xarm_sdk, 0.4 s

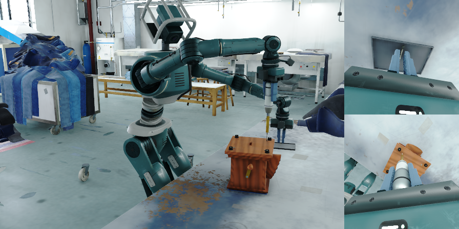R 580 -205 345, 3 3 -100, 77 -64 0, 31. L 570 258 27, 0 0 -100, 100 4 0, 11. Base. Camera 816 -1626 623, -41 88 -24, 91 42 -2
right.set_servo_cartesian([579.9, -204.7, 345.0, 180.0, -2.5, 50.1])
right.set_gripper_position(239)
left.set_servo_cartesian([570.2, 258.4, 26.6, -179.8, 0.1, 92.2])
left.set_gripper_position(81)
base.move(0.0, 0.0, 0.0)

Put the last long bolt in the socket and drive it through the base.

right.set_servo_cartesian([580.2, -204.4, 336.5, 180.0, -2.6, 50.1])
right.set_gripper_position(0)
left.set_servo_cartesian([570.5, 260.6, 13.6, -179.9, 0.2, 92.2])
base.move(0.0, -0.2, 0.0)
